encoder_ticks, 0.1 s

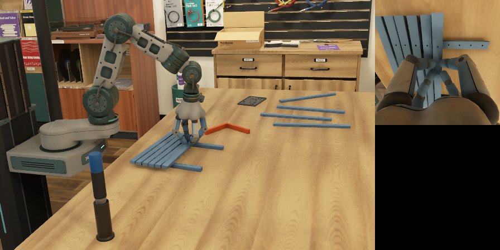R joints -23 10 13 119 -6 53 70, 510 156 805, -10 4 -99, 60 -80 -10, 22, tips 0 -20 156, 21 0 156, 0 22 156, -19 0 156. Torso joints 471. Base. Camera 1007 -1332 1400, -30 90 -32, 95 30 -5
1790,2164,2199,3396,1976,2651,2848,22,0,-20,156,21,0,156,0,22,156,-19,0,156,471,0,0,2048

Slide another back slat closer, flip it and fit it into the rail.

1790,2164,2202,3397,1977,2648,2847,7,0,-17,155,14,0,153,0,16,154,-14,0,154,471,0,0,2048
